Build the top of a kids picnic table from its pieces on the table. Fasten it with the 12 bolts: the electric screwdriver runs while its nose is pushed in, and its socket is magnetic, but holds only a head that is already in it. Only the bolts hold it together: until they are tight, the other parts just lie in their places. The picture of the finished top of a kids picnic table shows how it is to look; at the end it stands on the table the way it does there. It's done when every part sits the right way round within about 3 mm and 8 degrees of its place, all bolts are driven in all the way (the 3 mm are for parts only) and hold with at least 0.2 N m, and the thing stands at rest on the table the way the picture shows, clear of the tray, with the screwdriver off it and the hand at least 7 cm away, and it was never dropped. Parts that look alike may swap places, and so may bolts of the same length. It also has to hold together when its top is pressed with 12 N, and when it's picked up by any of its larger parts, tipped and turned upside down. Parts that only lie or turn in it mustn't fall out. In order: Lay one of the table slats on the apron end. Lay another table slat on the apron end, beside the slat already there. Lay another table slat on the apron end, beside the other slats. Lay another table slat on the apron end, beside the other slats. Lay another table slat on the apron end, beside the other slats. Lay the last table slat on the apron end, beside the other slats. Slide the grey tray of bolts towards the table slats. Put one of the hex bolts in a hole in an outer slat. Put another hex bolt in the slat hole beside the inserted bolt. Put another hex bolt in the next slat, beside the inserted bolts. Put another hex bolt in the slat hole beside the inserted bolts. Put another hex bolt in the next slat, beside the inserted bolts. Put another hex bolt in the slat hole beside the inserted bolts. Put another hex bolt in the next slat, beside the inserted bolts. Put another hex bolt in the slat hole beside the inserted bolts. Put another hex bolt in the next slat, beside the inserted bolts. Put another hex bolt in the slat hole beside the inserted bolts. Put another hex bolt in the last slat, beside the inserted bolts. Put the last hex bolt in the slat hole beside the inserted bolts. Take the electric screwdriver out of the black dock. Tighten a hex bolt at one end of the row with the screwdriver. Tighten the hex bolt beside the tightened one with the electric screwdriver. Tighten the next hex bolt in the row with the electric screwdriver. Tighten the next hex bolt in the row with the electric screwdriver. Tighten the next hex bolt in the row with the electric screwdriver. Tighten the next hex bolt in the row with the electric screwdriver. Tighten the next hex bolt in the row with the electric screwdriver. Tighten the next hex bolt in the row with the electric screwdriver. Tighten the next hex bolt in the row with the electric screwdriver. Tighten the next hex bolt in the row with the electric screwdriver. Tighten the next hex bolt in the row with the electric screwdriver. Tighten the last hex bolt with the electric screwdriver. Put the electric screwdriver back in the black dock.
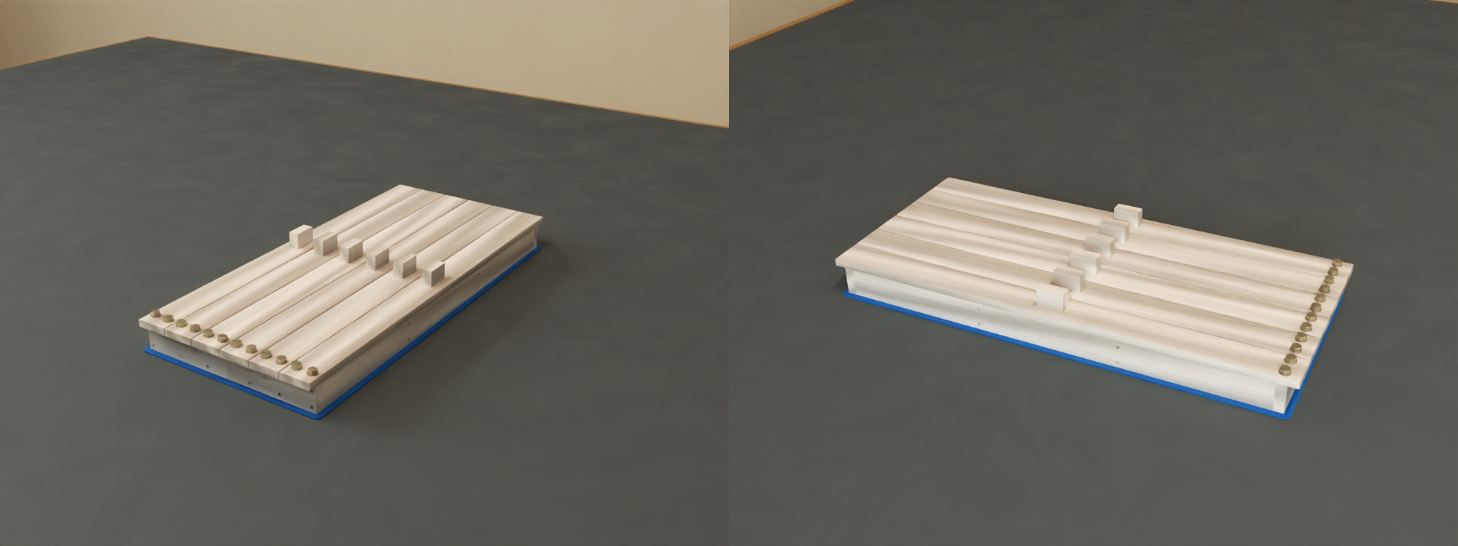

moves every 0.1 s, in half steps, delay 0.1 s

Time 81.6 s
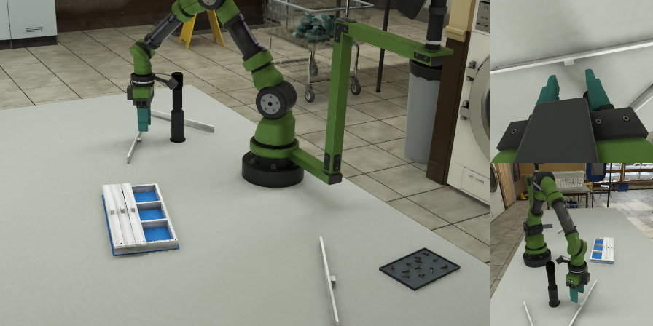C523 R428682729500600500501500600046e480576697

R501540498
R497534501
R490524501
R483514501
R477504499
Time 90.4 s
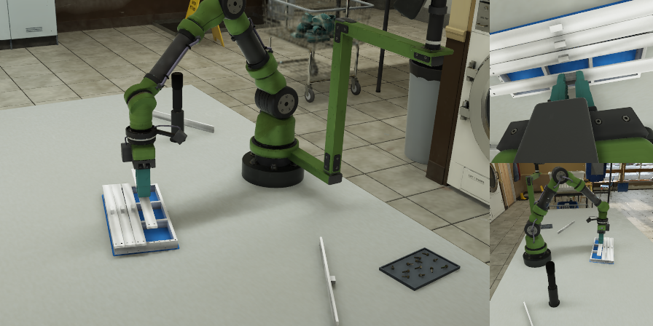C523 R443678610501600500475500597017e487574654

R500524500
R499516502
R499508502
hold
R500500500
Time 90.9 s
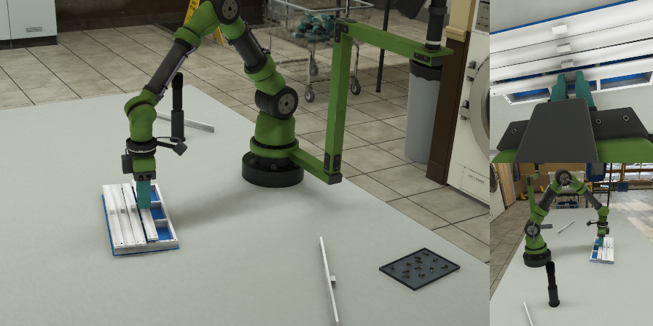C523 R443684609501600500475500597017e484576651

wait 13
R500502500
R499506497502500501500
R499508497
R500506500
R500506500499500502500
R498504499
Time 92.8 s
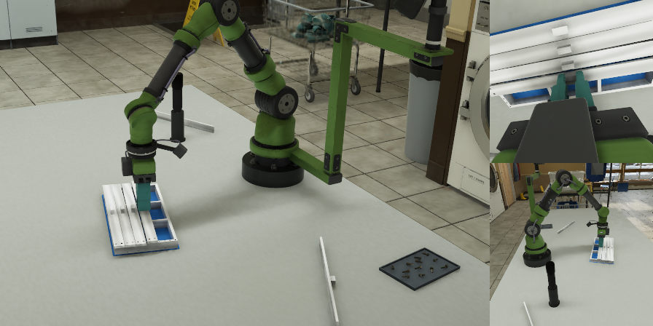C523 R443685609500600500475500597017e484577651

R498502499
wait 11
R500500500500500500514
R500500500500500500513
hold
hold
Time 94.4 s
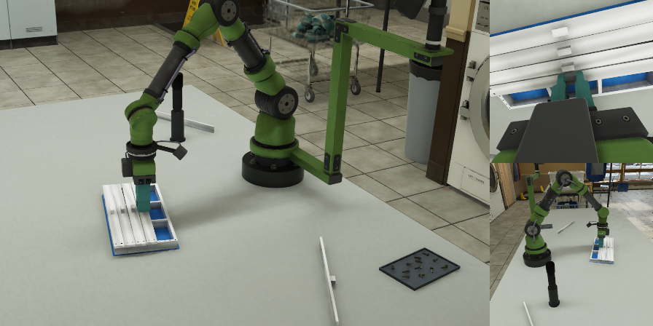C523 R442686609499600500475500597017e484577650

hold
hold
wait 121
R500494500
R498486499500500500516
R496474507
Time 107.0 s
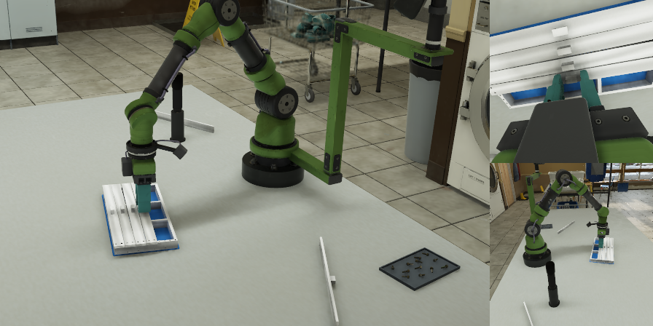C523 R442684609500600500475500597030e484576651

R494462517
R486454536500504500500
R478454557500506500500
R471458574501506498500
R468464587501508498500
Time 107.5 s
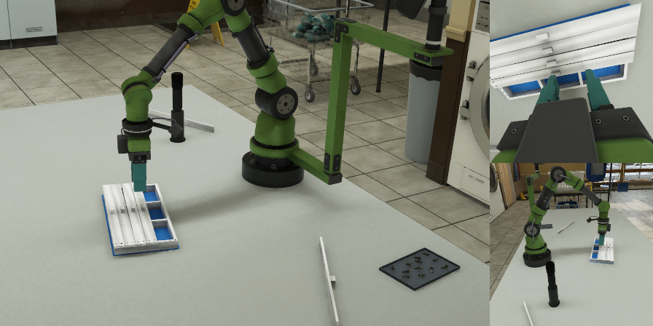C523 R438674619499600500478500598046e488572657

R467466595500508500500
R467466595500508500500
R467466593500510500500
R466466594500510500500
R469470597503512499500
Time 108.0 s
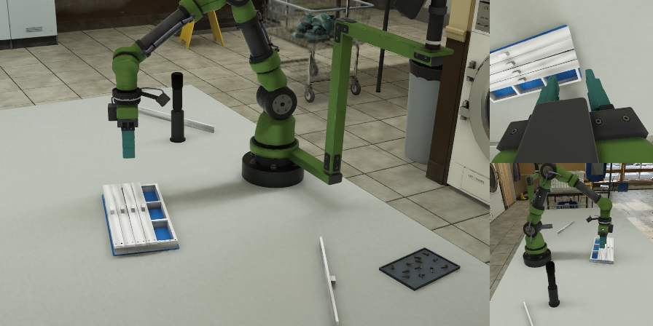C523 R428663647500600499487501599046e492567669

R472476599503516499500
R478484602500520500500
R484490604500526500500
R487494606500530500500
R487498606500530500500
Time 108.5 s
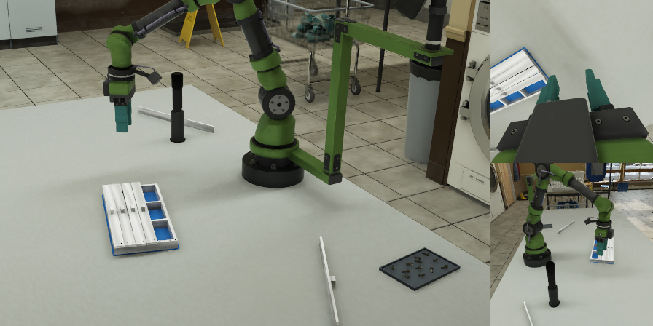C523 R422659676500600499509501600046e492567676

R490500605502530501500
R490500605502532501500
R494500606500536500500
R503500604500540500500
R511502605500546500500
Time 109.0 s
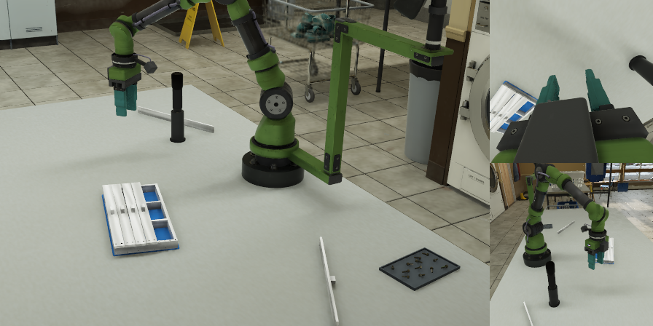C523 R420659702500600499537501593046e488569681

R516504605501550498500
R519504605501552498500
R522506602500554500500
R525508602502556501500
R529510599502556501500
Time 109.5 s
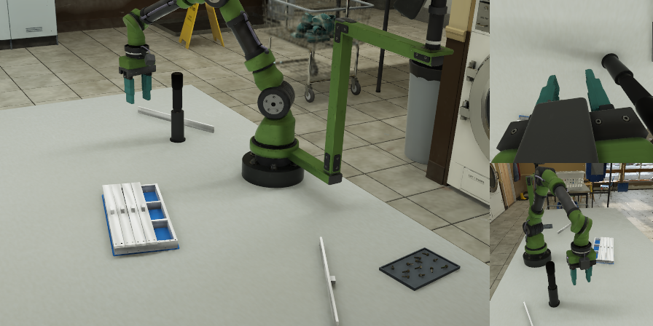C523 R425660734500600500581500559046e482573690

R534518595500558500500e486518541
R539528591500562500500
R543536589500564500500
R547540587500564500500e470532533
R549542586500566500500e461540527
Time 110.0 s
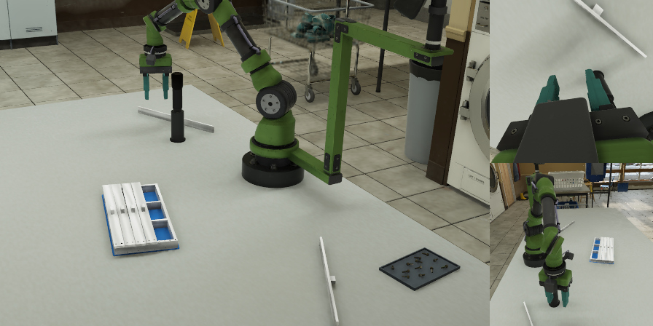C523 R435667757500600499600500509046e479578700

R546542584503566499500e462546530
R545540578503562499500e462550533
R541536569500554500500e463554531
R529528554500542500500e470550524
R520518536502526501500e477538514
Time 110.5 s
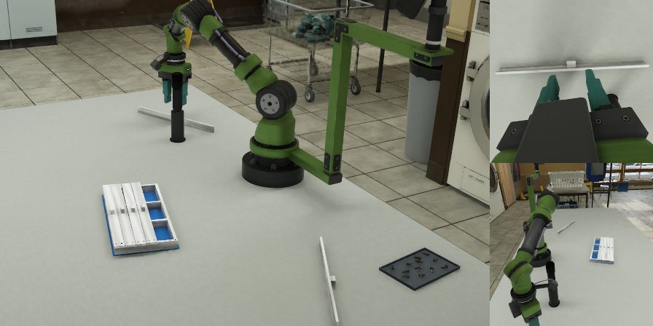C523 R448679780500600499587499450046e466594710

R510508518502514501500
R503502507
hold
hold
hold
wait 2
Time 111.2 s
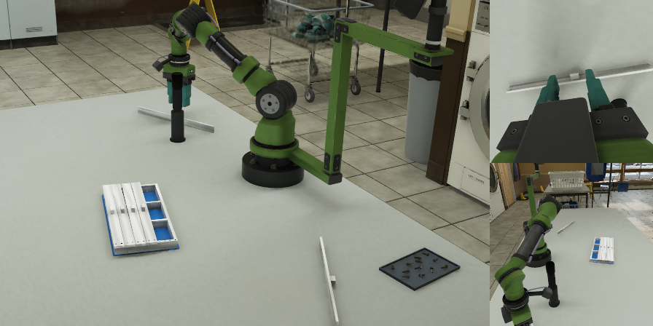C523 R449680782500600500584500445046e465597711

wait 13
R500502500
R501508498
R501516498
R502528497
R502538497
R499538494500502500500
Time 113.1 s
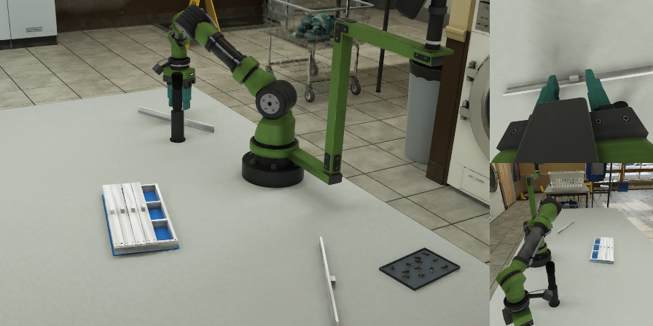C523 R449683782500600500584500445046e464598711

R495530492
R490516486
R487506482
R487502480
R485500479
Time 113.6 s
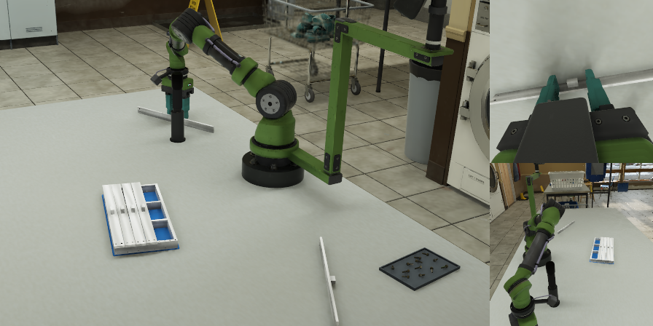C523 R447690779500600499583500444046e462600710

R486500481
R486500481
R491498485
R495498490
hold
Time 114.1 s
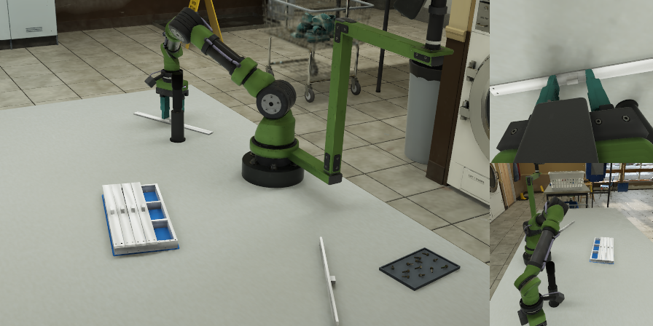C523 R444690774500600500583500444046e461599706

R498500499
hold
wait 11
R500504500
R502506501
R502506501
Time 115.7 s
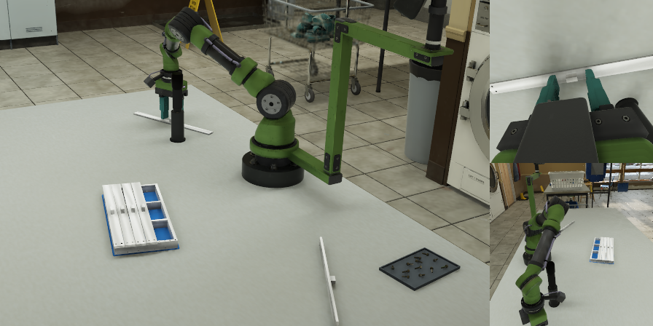C523 R444691773500600499583500444046e461599706

R502506501
hold
hold
R499500502500500500460
R499500502500500500460
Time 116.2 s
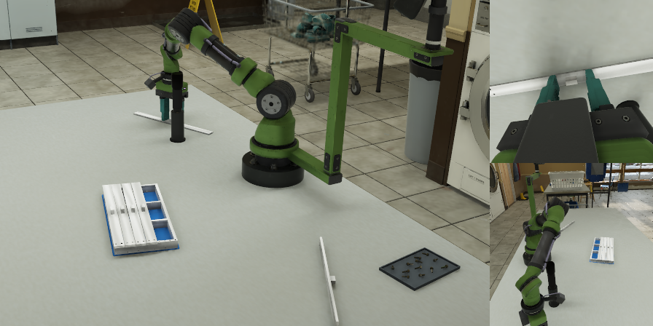C523 R444691773500600499583500444046e461599706

R500500500500500500460
hold
hold
R498500499500500500465
hold
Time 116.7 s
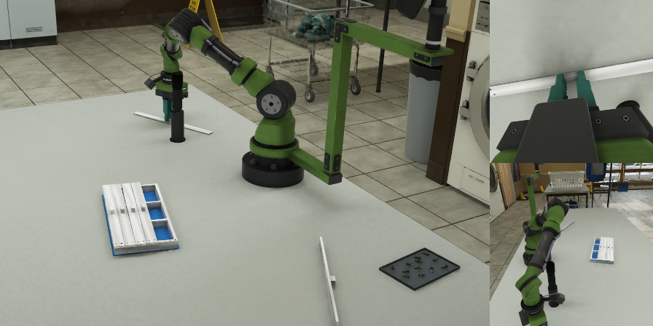C523 R444692773500600499583500444017e460599706

R500500500
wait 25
R500496500
R501488498
R503474495
R506456494
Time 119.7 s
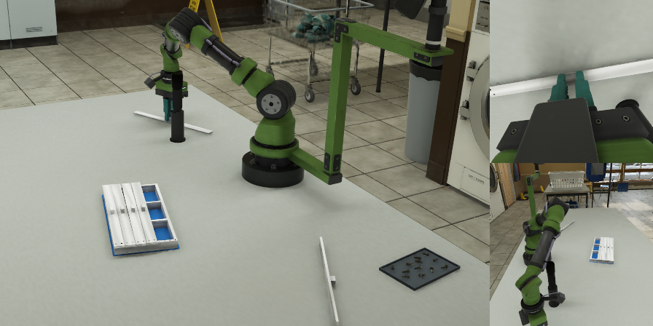C523 R444690773500600500583500444017e461599706

R506438494
R504424493
R503412495
R502404497e522468481
R501398498
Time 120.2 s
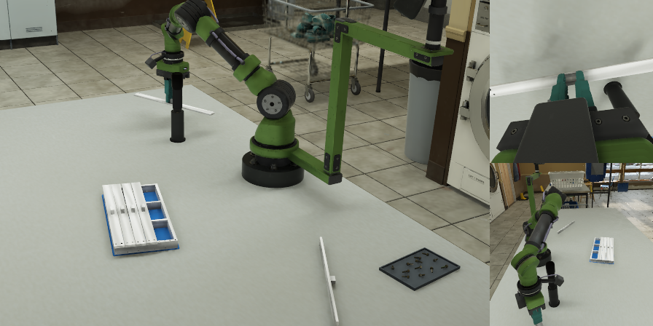C523 R445672772500600500583500444017e466590701

R500396500
R500396500
R500398500
R495404492500496500500
R486414477500488500500
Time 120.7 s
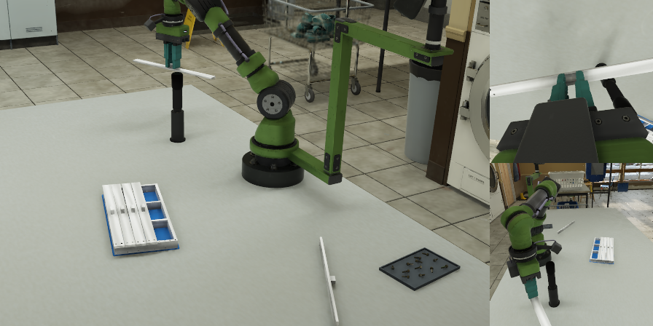C523 R445640771500600500583500445017e474581699

R476430459500480500500
R468448439500472500500
R462460426498464499500
R458466416498460499500
R455468412500458500500
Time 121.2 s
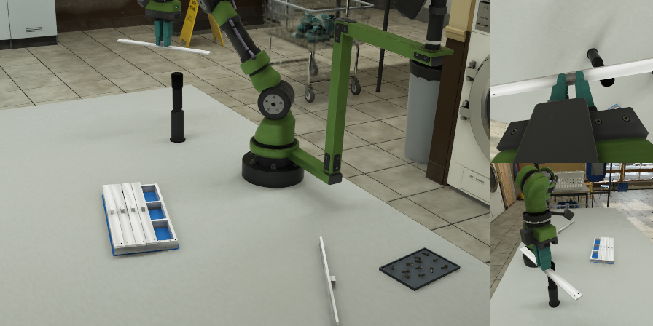C523 R437624756500600500595500468017e480574690

R453470413500458500500
R455472412500458500500
R462476407500458500500
R472482403498456499500
R476488399498454499500
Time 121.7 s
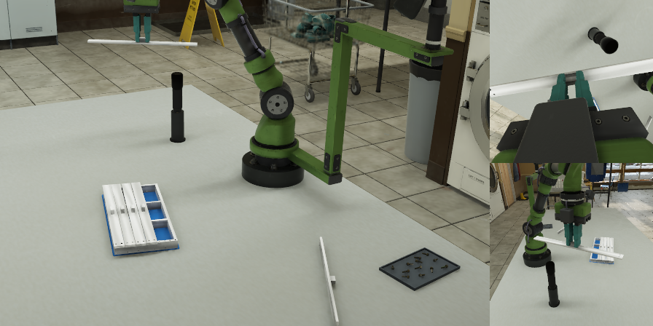C523 R426616730500600500600500508017e486570680

R480492397500454500500
R480494397500454500500
R483494397498456499500
R490496396498456499500
R496498395500456500500
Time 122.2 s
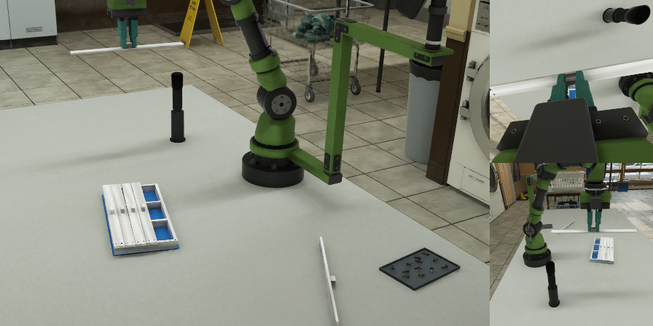C523 R421614704500600500588499547017e492567674

R504498398500456500500
R511500398500456500500
R515502398498456499500
R518504398498456499500
R519506400500458500500
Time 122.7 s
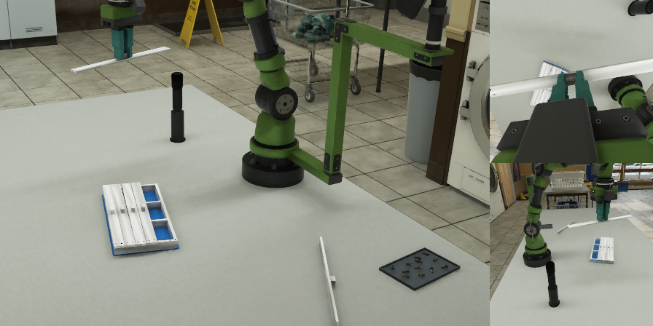C523 R423614676500600501561499579017e500565671

R519516403500462500500
R523530412498464499500
R525546424497468501500
R525564431499472502500
R527574436500476500500
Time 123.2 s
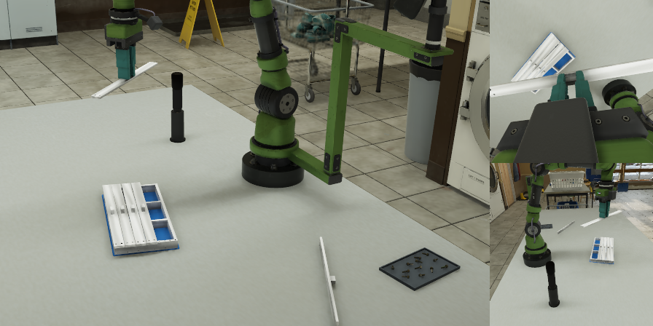C523 R430623649500600500526500597017e506564668

R527578439500478500500
R528580442500476500500
R528580442498476499500
R526580441498478499500
R527580439500476500500
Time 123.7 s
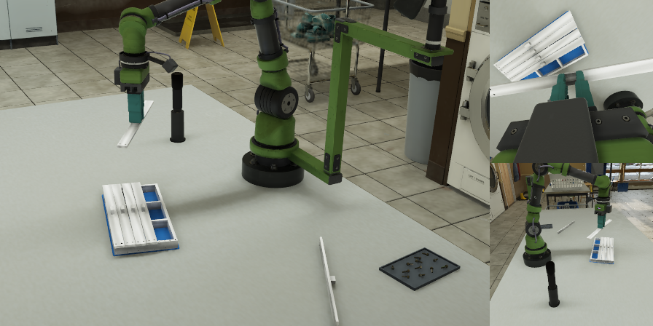C523 R438645632500600500503500600017e504565663

R529582440499476502500e490512460
R531582441499476502500
R528580445500478500500
R524574451500482500500
R520568461497484501500
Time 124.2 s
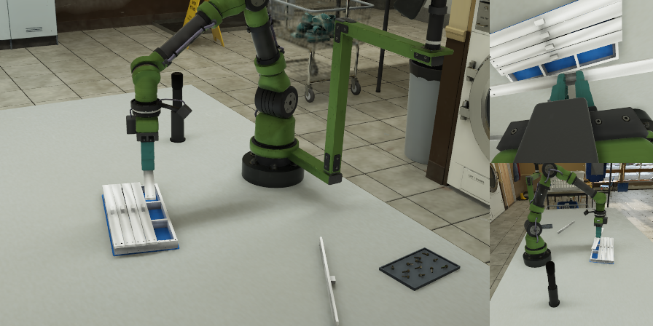C523 R446668616500600501481499598017e499569651

R512560474497490501500
R505548484500494500500
R503536492
R499526497
R499518502
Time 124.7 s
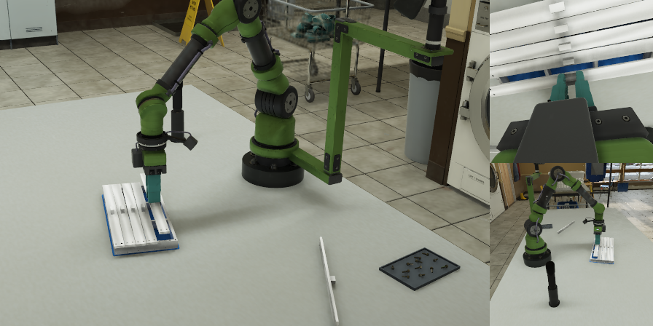C523 R448681610500600500474500597017e496573646

R499510502
hold
hold
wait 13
R500502500
R500506500
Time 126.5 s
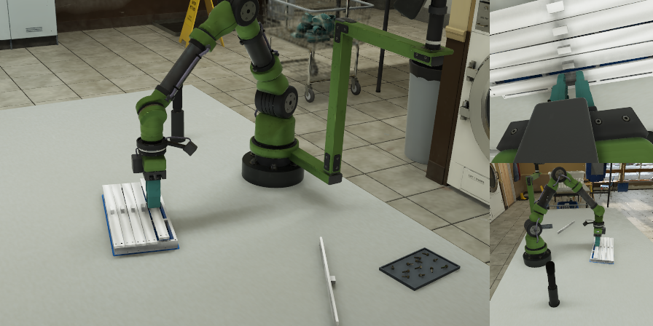C523 R448684611500600500474500597017e495574645

R501508498
R501508498500502500500
R500506500
R497504501
hold
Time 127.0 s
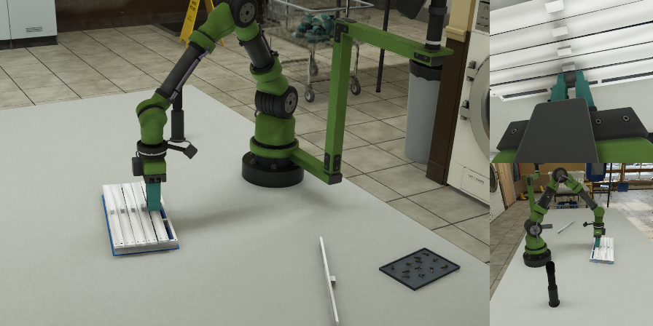C523 R448686610500600500475500597017e494575644

R497500498
R498500499
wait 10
R500500500500500500515
R500500500500500500513
hold
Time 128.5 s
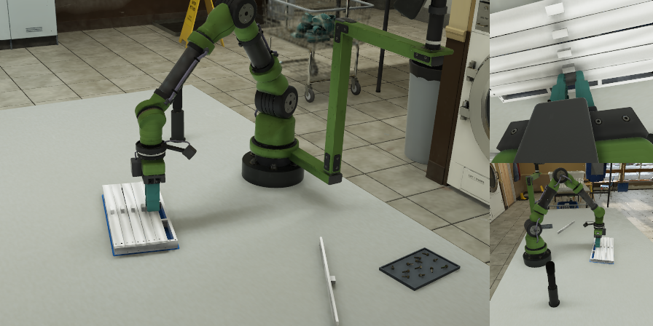C523 R448686610500600500475500597017e493575643

hold
hold
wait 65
R500498500
R500490500
R501480498500498500516
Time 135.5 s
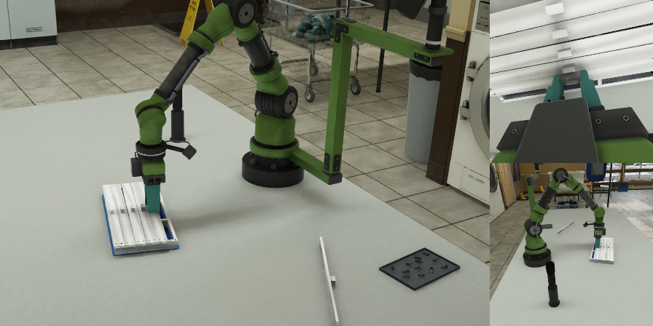C523 R448686610500600500475500597030e494575643

R510470492500490500500
R524464485500480500500
R543466473500466500500
R561474461500452500500
R572482451500442500500
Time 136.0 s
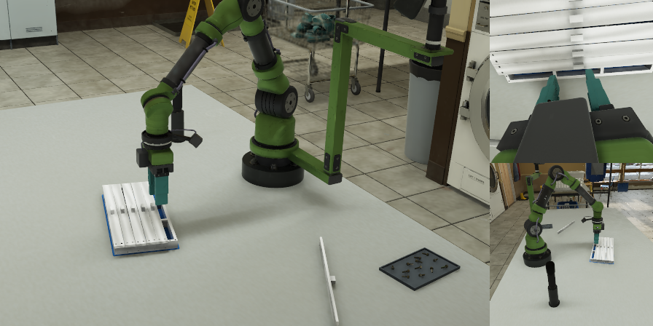C523 R455677606500600500456500590046e500571648

R580488449500436500500
R584492447500432500500
R584494447500432500500
R582494446501432498500
R582496446501432498500
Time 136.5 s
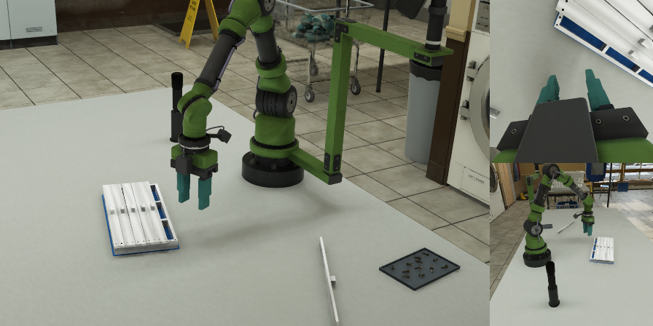C523 R477674591499600500411499546046e506570646

R582498446500434500500
R582500446500434500500
R582500446500434500500
R583500449500434500500
R583504449500432500500
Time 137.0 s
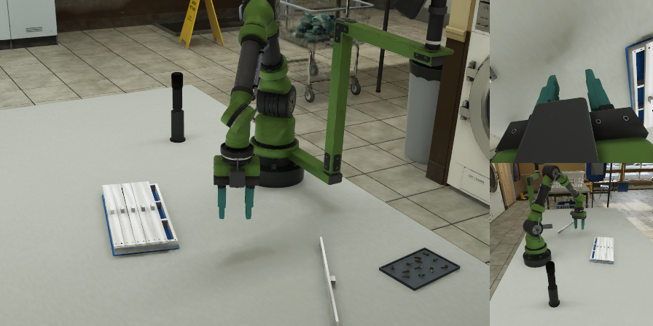C523 R500674577499600500402499482046e509573639

R584506447501432498500
R584506447499434497500
R584508447498434499500
R584510447500432500500
R582512446500432500500
